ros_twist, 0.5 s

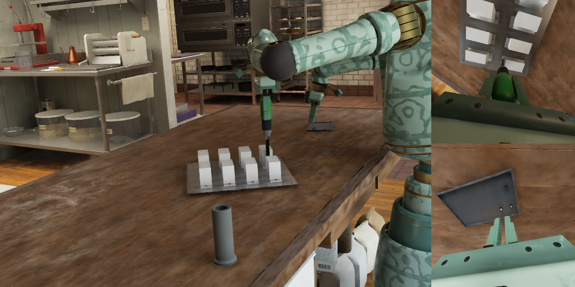R 519 -330 42, 22 5 -97, -23 97 0, 9. L 454 221 177, 1 1 -100, 57 -82 0, 34. Base. Camera -202 1546 476, 52 -82 -25, -85 -52 -7

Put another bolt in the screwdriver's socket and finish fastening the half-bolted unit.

right_twist: {linear: {x: 0.001, y: -0.001, z: -0.022}, angular: {x: -0.07, y: 0.35, z: -0.06}}
right_gripper: {position: 0.010}
left_twist: {linear: {x: 0.001, y: 0.002, z: -0.002}, angular: {x: 0.00, y: 0.00, z: 0.00}}
left_gripper: {position: 0.001}
cmd_vel: {linear: {x: 0.000, y: 0.000}, angular: {z: 0.000}}
